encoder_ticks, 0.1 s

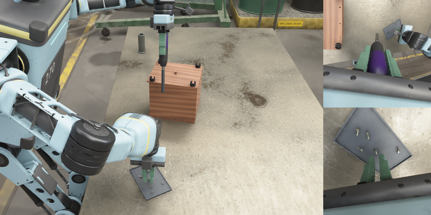R joints 98 38 -115 103 -108 68 -14, 423 -211 31, -1 -10 -99, 100 -6 0, 11. L joints 105 30 -67 100 -81 93 -121, 468 69 367, 0 -34 -94, -19 -92 33, 30. Torso joints 471. Base. Camera 485 -937 881, -2 80 -60, 100 2 0
3166,2477,735,3222,821,2817,1887,11,3247,2392,1287,3183,1122,3107,677,30,471,0,0,2048

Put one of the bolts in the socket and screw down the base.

3159,2474,733,3216,815,2811,1887,11,3247,2392,1288,3183,1122,3107,677,0,471,0,0,2048
